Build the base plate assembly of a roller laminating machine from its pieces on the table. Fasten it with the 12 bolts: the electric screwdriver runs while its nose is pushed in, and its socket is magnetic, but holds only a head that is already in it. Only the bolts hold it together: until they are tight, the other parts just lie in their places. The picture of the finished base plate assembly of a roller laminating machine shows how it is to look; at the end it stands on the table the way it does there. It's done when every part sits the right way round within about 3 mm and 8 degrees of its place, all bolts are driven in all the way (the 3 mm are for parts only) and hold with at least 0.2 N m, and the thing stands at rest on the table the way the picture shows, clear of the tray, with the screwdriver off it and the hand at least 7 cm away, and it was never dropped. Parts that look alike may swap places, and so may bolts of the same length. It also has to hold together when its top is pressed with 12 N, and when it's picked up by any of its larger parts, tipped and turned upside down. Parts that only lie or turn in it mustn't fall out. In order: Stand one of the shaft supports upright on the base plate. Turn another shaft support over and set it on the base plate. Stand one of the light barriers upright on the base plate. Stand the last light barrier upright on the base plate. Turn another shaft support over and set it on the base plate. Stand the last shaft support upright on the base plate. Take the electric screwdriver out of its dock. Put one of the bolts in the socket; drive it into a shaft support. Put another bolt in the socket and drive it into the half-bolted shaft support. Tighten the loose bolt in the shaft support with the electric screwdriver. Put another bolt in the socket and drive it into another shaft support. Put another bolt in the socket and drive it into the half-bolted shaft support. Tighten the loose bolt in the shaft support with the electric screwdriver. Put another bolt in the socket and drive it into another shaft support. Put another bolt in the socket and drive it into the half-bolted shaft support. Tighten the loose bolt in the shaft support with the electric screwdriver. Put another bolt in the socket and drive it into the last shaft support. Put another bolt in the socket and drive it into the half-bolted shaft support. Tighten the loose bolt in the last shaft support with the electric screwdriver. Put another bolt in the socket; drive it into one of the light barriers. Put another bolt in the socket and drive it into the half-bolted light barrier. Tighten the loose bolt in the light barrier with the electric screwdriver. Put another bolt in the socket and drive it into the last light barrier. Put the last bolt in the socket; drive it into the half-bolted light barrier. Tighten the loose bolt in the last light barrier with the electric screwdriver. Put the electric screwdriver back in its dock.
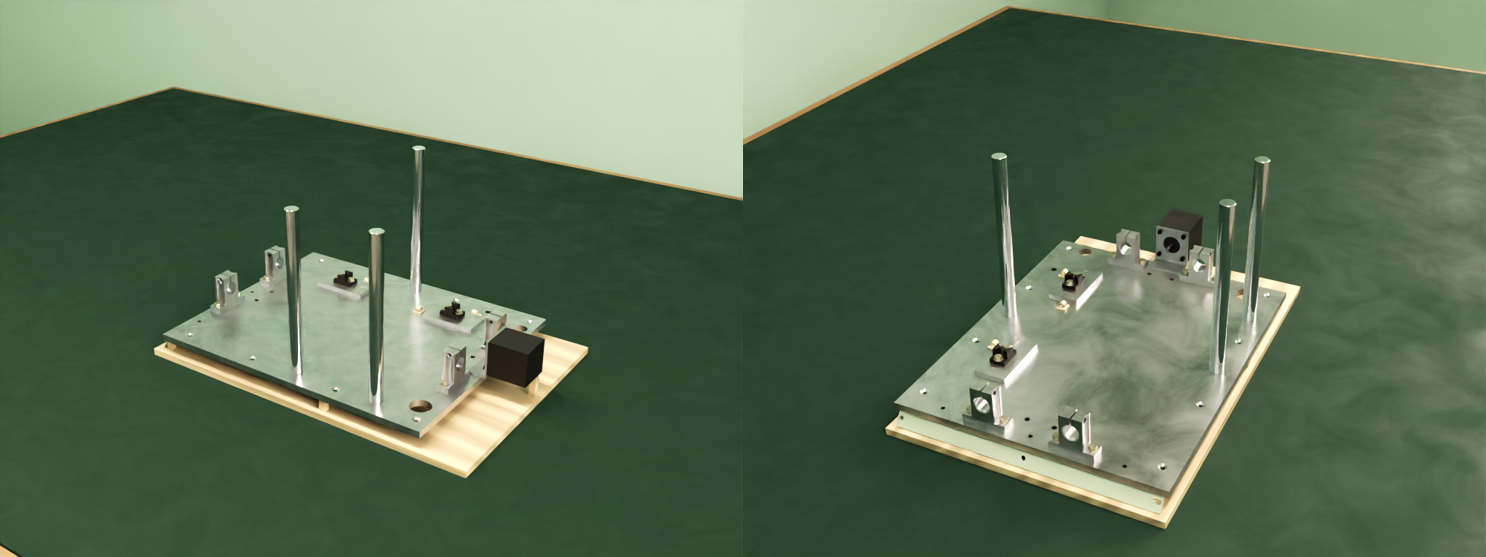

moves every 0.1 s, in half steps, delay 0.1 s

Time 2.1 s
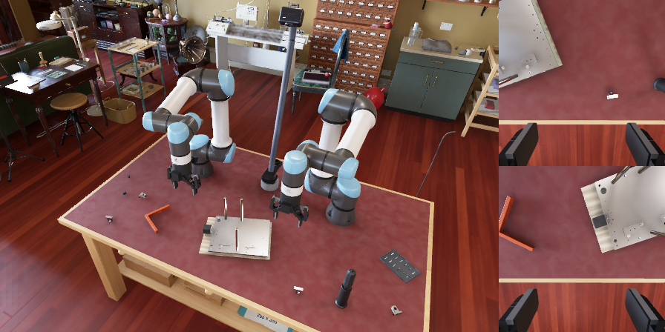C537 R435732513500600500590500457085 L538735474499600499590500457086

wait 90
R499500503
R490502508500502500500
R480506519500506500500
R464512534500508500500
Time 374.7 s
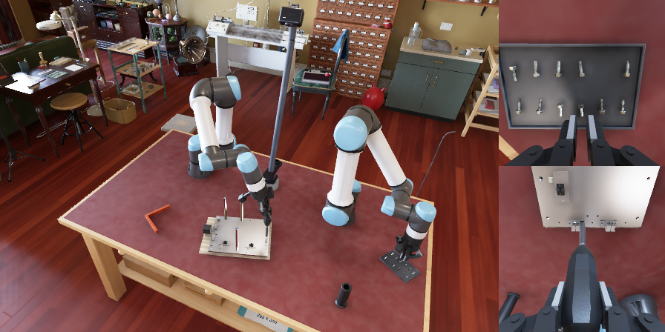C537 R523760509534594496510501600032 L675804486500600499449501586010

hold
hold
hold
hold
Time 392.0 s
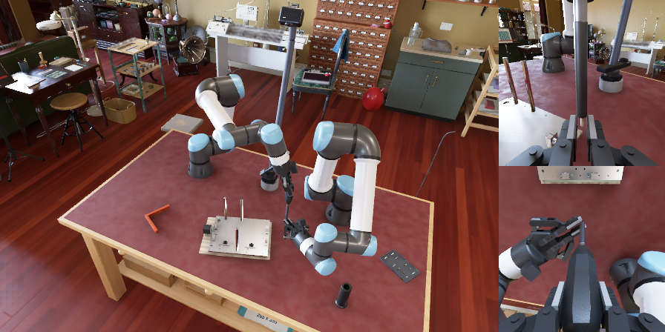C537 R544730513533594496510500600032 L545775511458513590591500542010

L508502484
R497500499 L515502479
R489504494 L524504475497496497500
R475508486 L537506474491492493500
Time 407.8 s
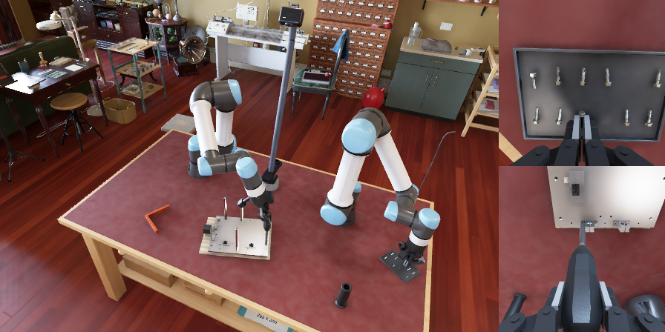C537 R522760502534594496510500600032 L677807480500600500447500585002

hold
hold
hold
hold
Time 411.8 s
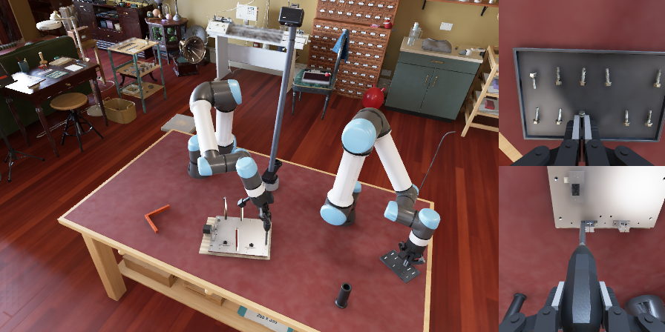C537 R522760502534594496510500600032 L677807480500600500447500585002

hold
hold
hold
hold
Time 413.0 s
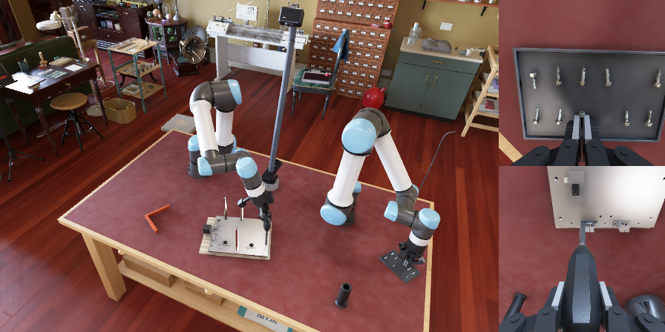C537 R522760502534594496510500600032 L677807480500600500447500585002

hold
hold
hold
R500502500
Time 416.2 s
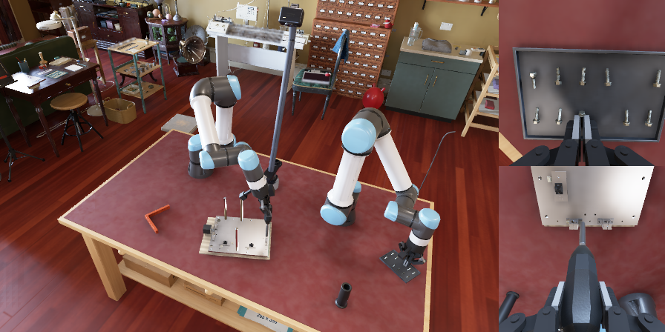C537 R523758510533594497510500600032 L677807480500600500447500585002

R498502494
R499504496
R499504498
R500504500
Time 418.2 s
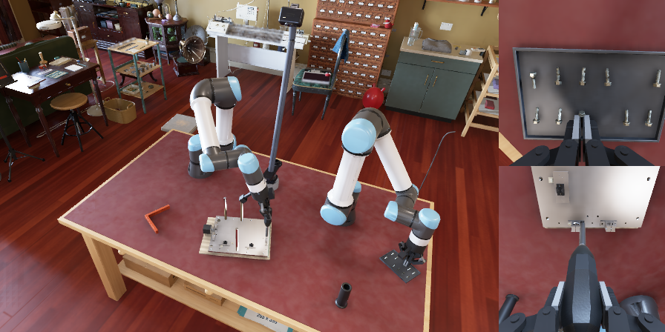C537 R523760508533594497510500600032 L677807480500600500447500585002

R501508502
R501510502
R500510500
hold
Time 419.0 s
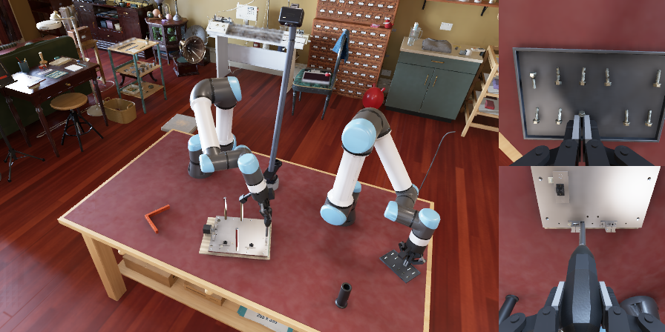C537 R523761508533594497510500600032 L677807480500600500447500585002

R500510500
R500512500
hold
hold
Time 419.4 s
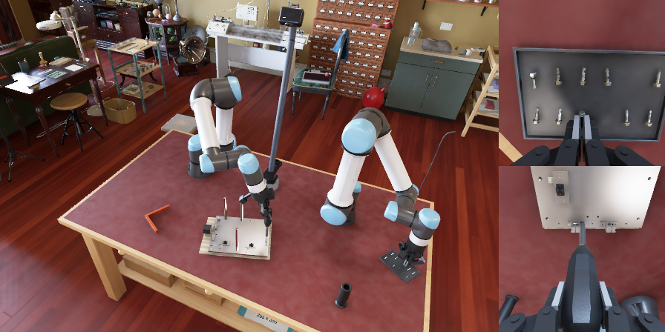C537 R523761508533594497510500600032 L677807480500600500447500585002

hold
hold
hold
hold
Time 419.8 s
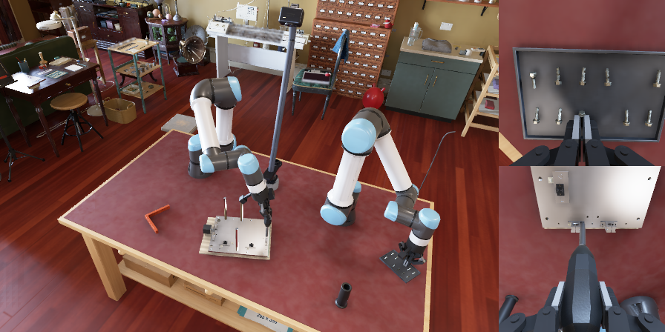C537 R523761508533594497509500600032 L677807480500600500447500585002

hold
hold
hold
hold
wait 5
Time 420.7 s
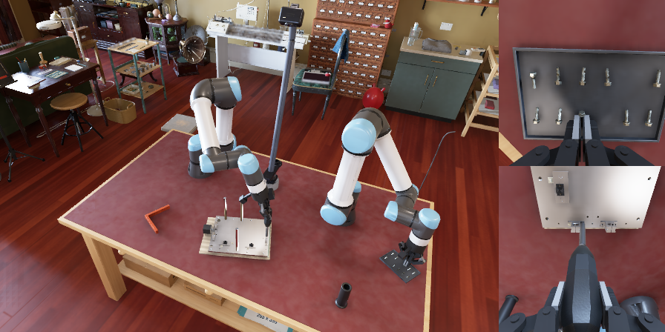C537 R523761508533594497510500600032 L677807480500600500447500585002

hold
hold
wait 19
R500508500 L500496500
R500502500 L500492500
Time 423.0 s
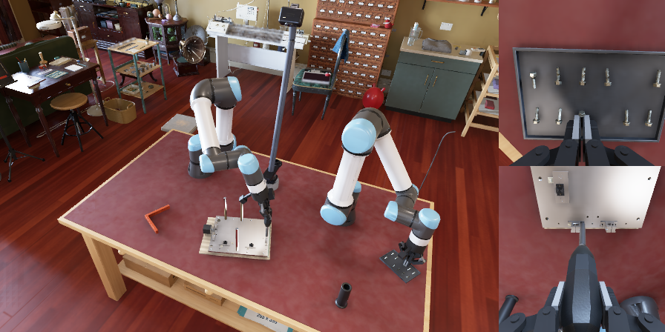C537 R523761508533594497510500600032 L677807480500600500447500585002

R500494500 L498486501501502502500
R501486502 L492480501
R501476502 L479474502500508506500
R500460500 L465472505502514510500
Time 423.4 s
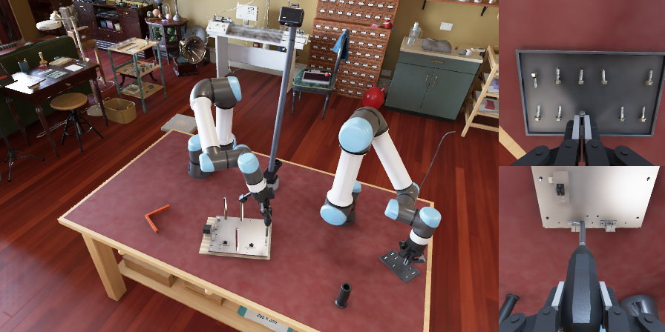C537 R523760508533594497510500600032 L676804480499600500448499585002

R504456500 L450478509503520514500
R512454502500500500500 L437480510505524517500
R524444505 L430482513505526522500
R535436507 L428484514505528522500
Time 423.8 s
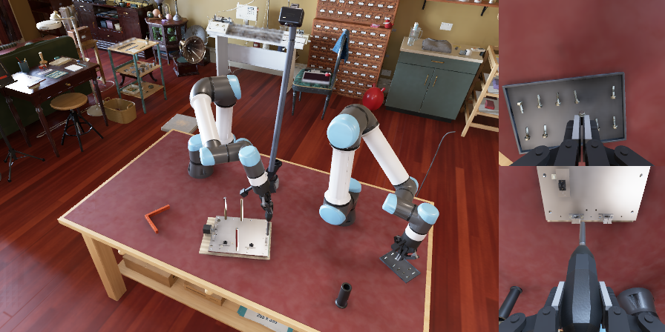C537 R524751509533594497510500600032 L666799482490599503461493592002

R550434512 L425484513505528524500
R560436515 L425484513505528524500
R560446515497500499500 L424486514505528524500
R552458511 L426486515507528523500
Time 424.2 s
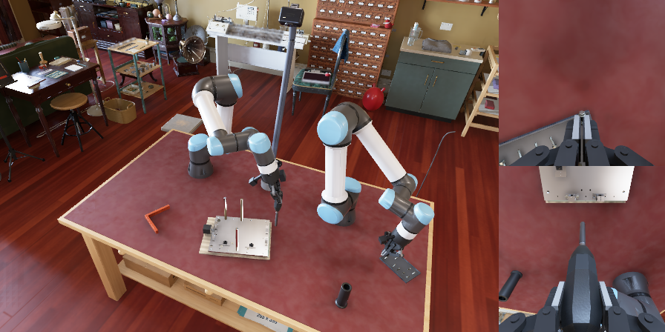C537 R535737511532595496510500600032 L649795485476597510483485597002

R538474508 L426488515507528523500
R524484505 L425488513506526526500
R514492503 L425486513506526526500
L426486515508528525500
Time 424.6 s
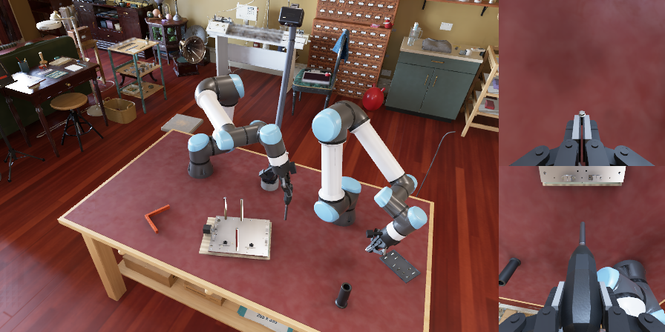C537 R544730513533594495510501600032 L633793488464591521506480598002

L424488515508528525500
L426490515508526525500
L426490515508524525500
L426490515508524525500
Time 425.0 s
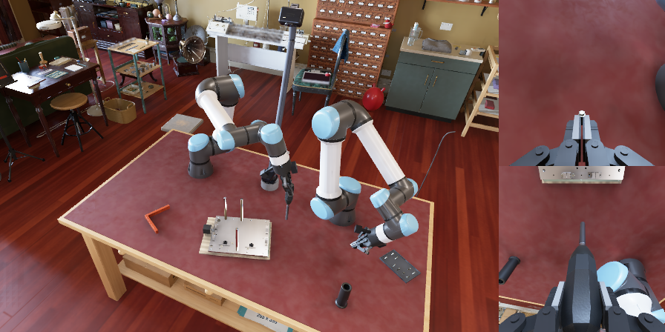C537 R544730513533594495510501600032 L616790492455582535530478593002

L426490515509524527500
L428490514510524526500
L428490514510522526500
L424490515510522526500
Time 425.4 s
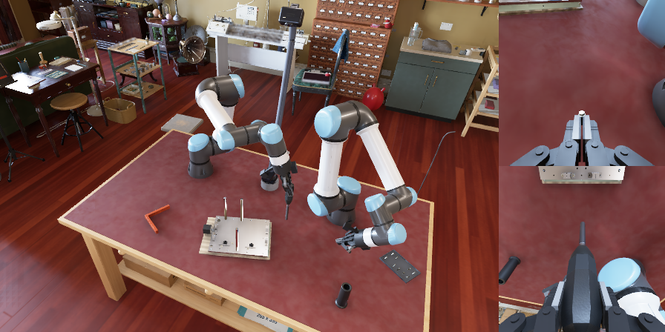C537 R544730513533594495510501600032 L600788495449571549551479583002

L426492515512522525500
L426492515513522527500
L425492513513520527500
L425492513515520526500
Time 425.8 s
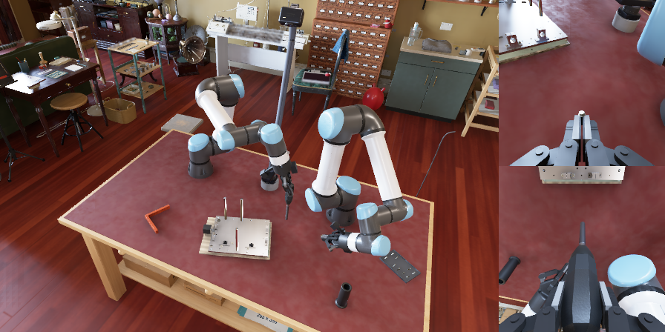C537 R544730513533594495510501600032 L584786498447556564569484571002

L426492515518520527500
L428494514517518526500
L429494511519518525500
L430494513519518525500
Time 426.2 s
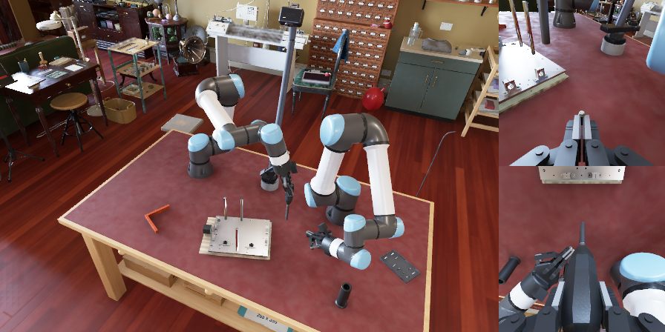C537 R544730513533594495510501600032 L567784502450538578582491557002

R500498500 L431494515520516522500
L436492517519512520500
L447492519515508516500
L460490523511506511500
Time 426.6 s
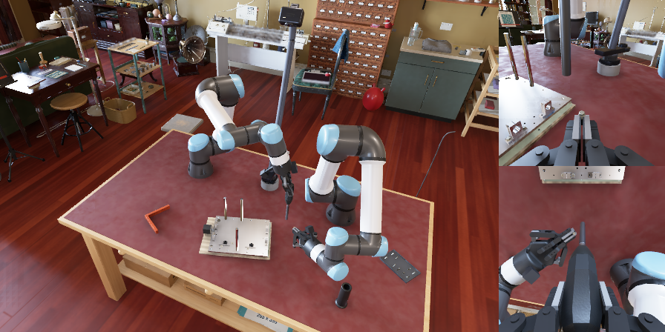C537 R544730513533594495510501600032 L552782505456519588589498545002

L475490523
L483492522
L492494516501500502500
L496494510
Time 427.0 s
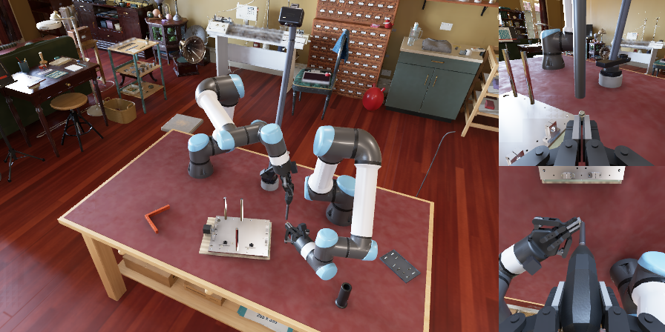C537 R544730513533594495510501600032 L546780510458513590591500542002

hold
L498500501
hold
hold
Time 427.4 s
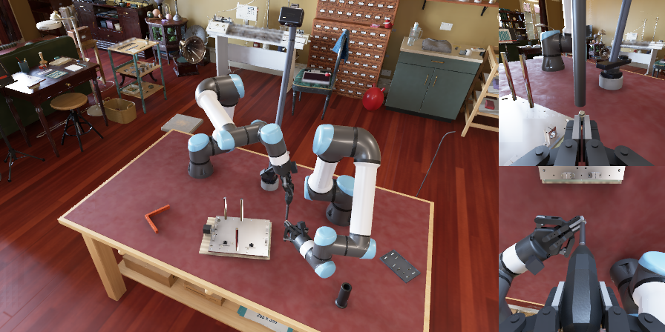C537 R544730513533594495510501600032 L545779512458512590591500542002

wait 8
L500496500
L501490497
L500488496
L499490498
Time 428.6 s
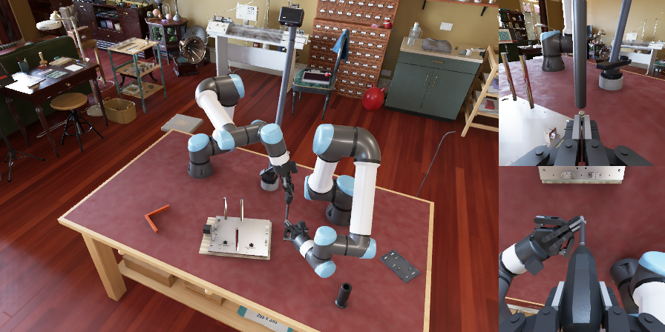C537 R544730513533594495510501600032 L545779511458512590591501542002

L500492500
L500494500
L500492500
L500488500
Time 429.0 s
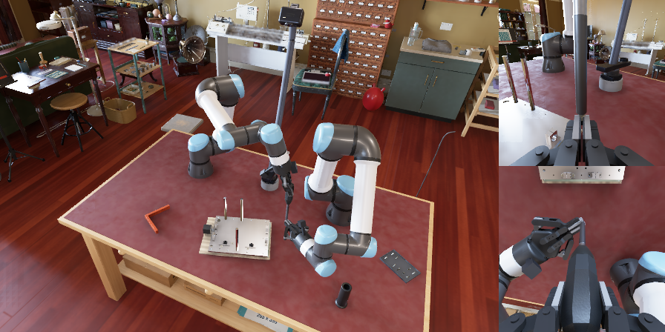C537 R544730513533594495510501600032 L545777511458512590591501542002

L500486500
L500488500
hold
hold
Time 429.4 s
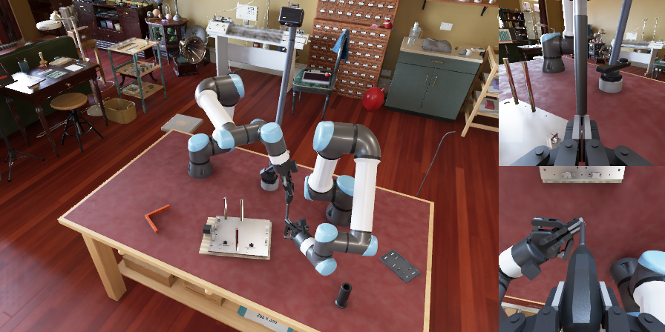C537 R544729513533594495510502600032 L545775511458513590591501542002

L500500500
L500506500
L500506500
hold
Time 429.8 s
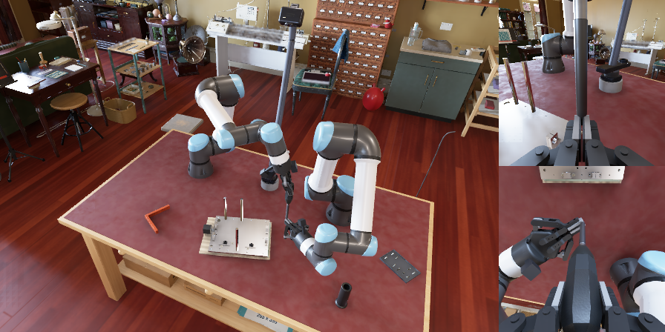C537 R544729513533594495510501600032 L545775511458512590591500542002

L500500500
hold
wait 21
L500500500500500500514
L500500500500500500504
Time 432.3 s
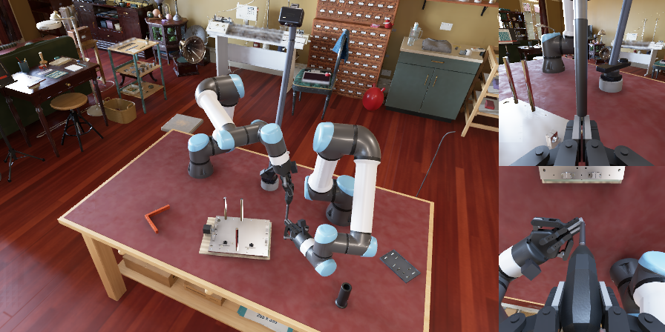C537 R544730513533594495510501600032 L545776511458512590591500542002

hold
hold
hold
L501500497
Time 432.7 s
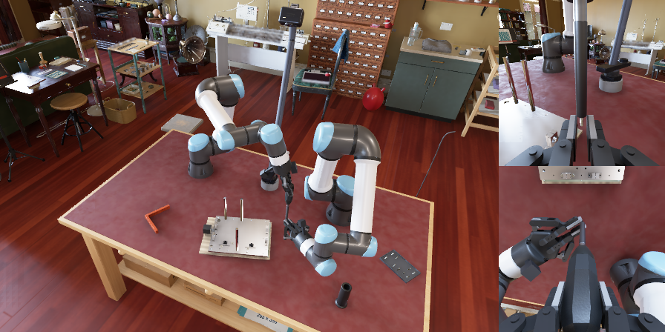C537 R544730513533594496510501600032 L545776511458512590591500542010

L502500495
L506502487
L511502480
R493500505 L520504475497500503500
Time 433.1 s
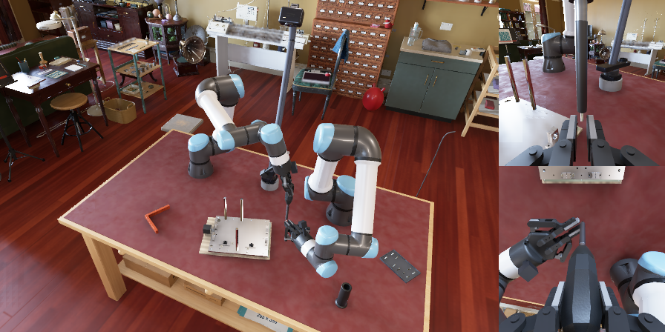C537 R544730513533594495510501600032 L546776509458512590591500542010

R485504510 L529504471492500507500
R471514520 L541506473485500510500
R456524531 L549506478480500515500
R447538539 L556506479475500519500
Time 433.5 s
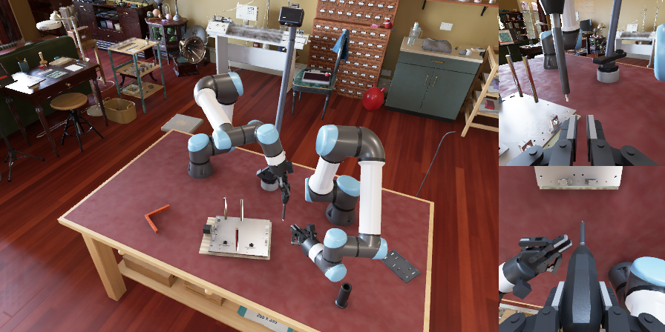C537 R540733517533594495510501600032 L554777503457517589590510542010

R441548541 L562506482471500520500
R446554537503500501500 L564506483471502520500
R456554531 L563506481469502519500
R473550519 L562508482468502517500
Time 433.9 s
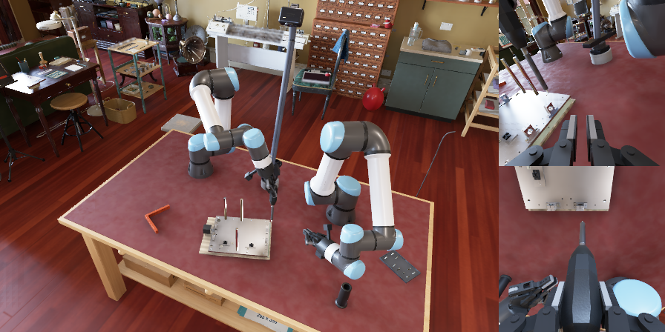C537 R528744525534594496510501600032 L567779499453528584587532538010

R487540510 L562508482468504517500
R493534503 L563508481467506515500
R496528501 L563508481467506515500
R500518500 L563510481467506513500
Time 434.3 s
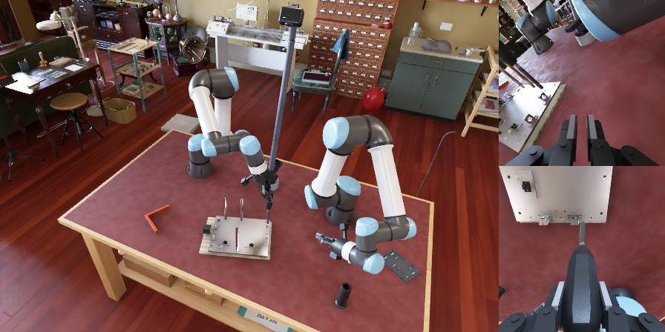C537 R525753527533594496510501600032 L581780494451541577582551526010

R500510500 L563510481468508511500
L563510481466508512500
R500500500 L562510482466508512500
L563512481466510507500
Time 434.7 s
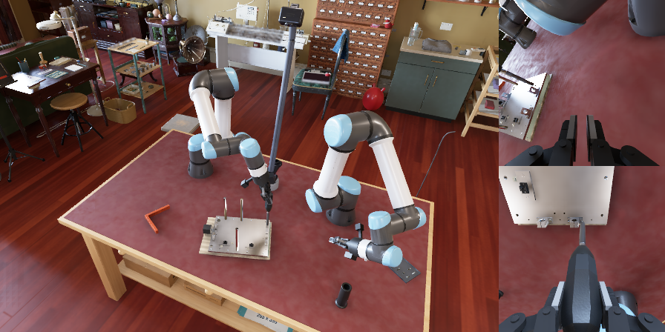C537 R525755527533594496510501600032 L596782490449554567577563508010

L563512481465510505500
L562512482465512505500
L563512481465512503500
L563512479467512503500
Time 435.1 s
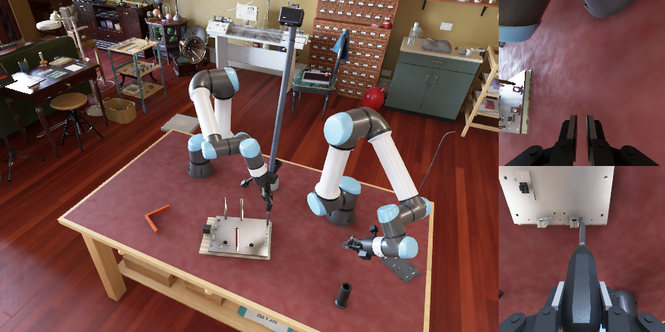C537 R525756527533594496510501600032 L610785486451567555574566485010

L565512478466514501500
L563514481467514498500
L562514482468514496500
L563514479467516492500
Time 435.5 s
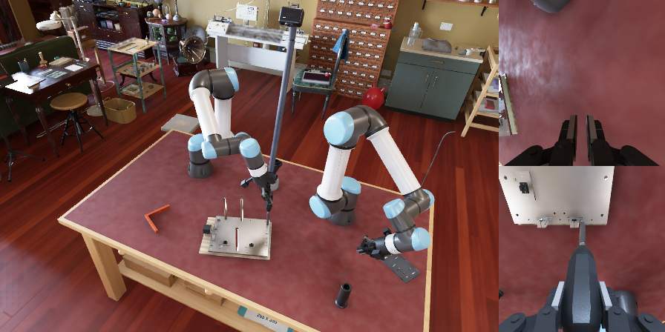C537 R525756527533594496510501600032 L624788481455579541571560462010

L563514479468516491500
L563516481470516489500
L563516481471518488500
L563516479471520486500
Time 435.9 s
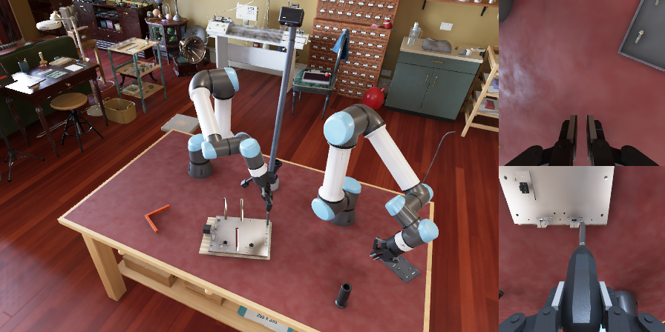C537 R525755527533594496510501600032 L638791477465590527568544441010

L563518479472518483500
L563518479475518480500
L563518481476520477500
L563518481479518476500
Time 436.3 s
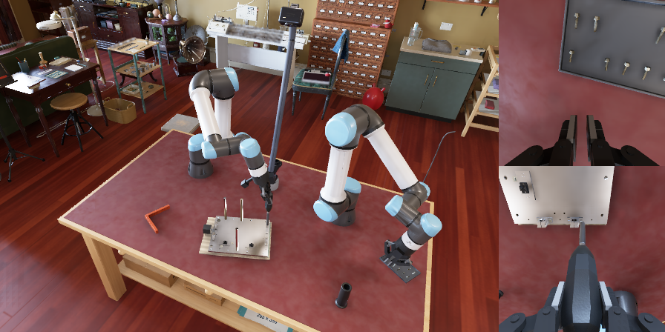C537 R525755527533594496510501600032 L653795472479597512562523425010

L559520481482518477500
L552522483485516478500
L540526488488512481500
L525526492492508486500
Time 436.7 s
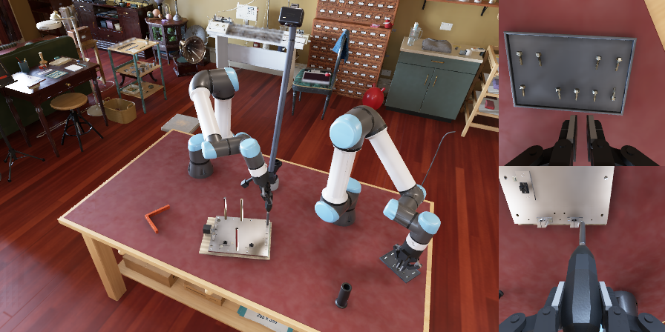C537 R525755527533594496510501600032 L665799469495600502554505416010

L511524496497504493500
L505518496499502496500
L502512499
L500506500
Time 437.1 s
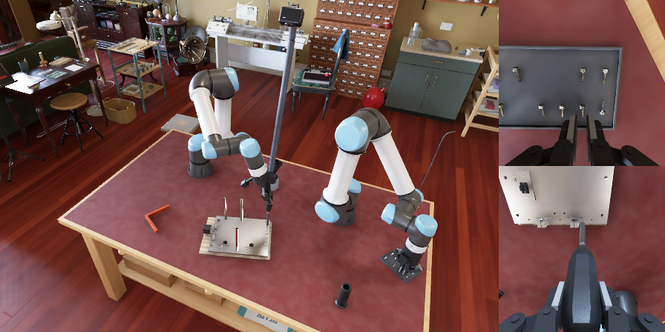C537 R525755527533594496510501600032 L668803468500600500552500414010

hold
hold
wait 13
R499500498
R499500496
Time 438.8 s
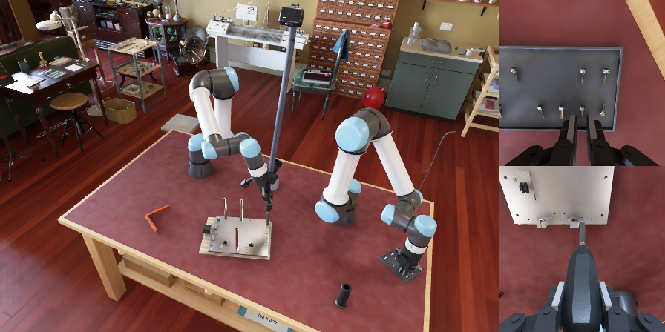C537 R525756527533594496510501600032 L668804468500600500552500414010

R499502496
R499502496
R499502498
R500502500
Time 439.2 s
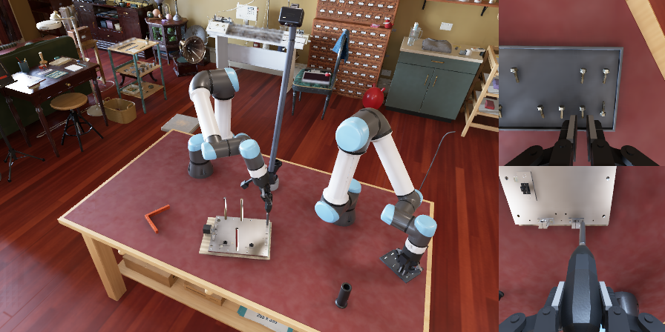C537 R524756526533594496510501600032 L668804468500600500552500414010

R500506500
R500506500
hold
hold
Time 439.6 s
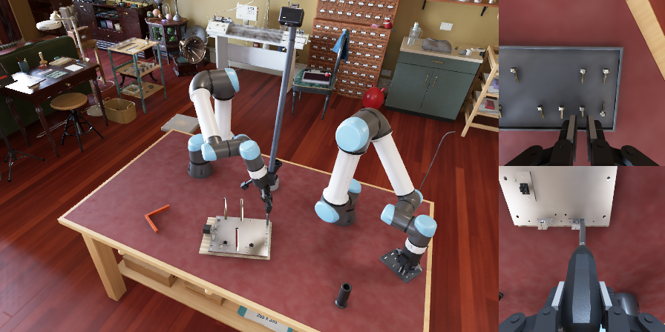C537 R525758526533594496510501600032 L668804468500600500552500414010

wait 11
R500500500
R501502502
R501504502
R500504500
R499504498
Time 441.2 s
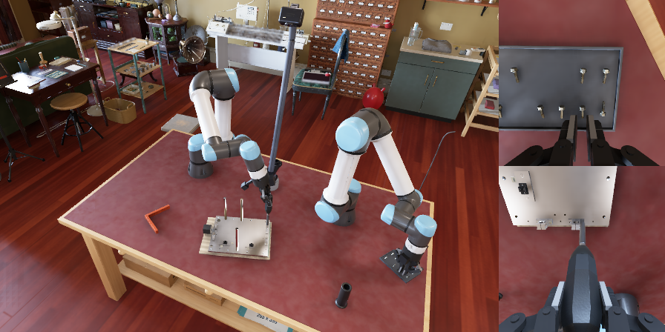C537 R525758526533594496510501600032 L668804468500600500552500414010

R500502500
hold
hold
hold
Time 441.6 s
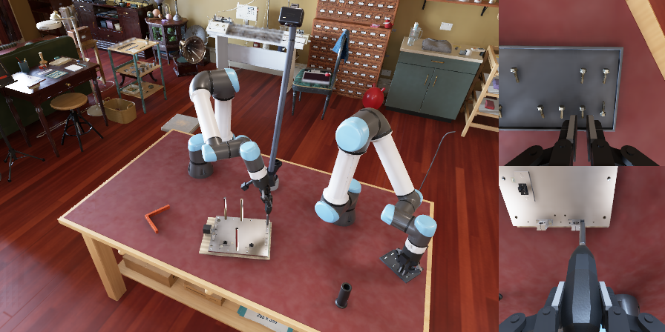C537 R525759526533594496510501600032 L668804468500600500552500414010

hold
R500502500
R500504500
R500508500
R500512500
hold
R500508500
